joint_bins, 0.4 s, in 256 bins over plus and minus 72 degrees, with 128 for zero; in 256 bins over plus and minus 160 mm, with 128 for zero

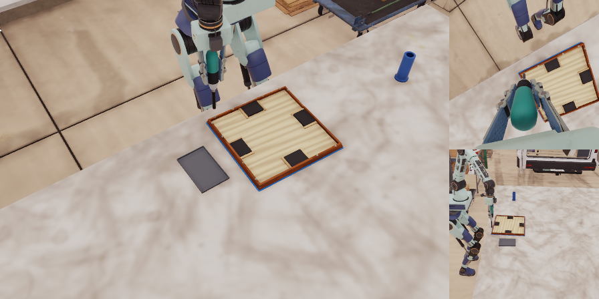R joints 31 18 -11 115 4 48 -29, 350 -271 200, -1 0 -100, 25 97 0, 35. Torso joints 344. Base. Camera 1214 -797 1099, -53 34 -78, 56 83 -1

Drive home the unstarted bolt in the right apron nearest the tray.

127 131 128 125 128 129 129 1 128 128 128 128
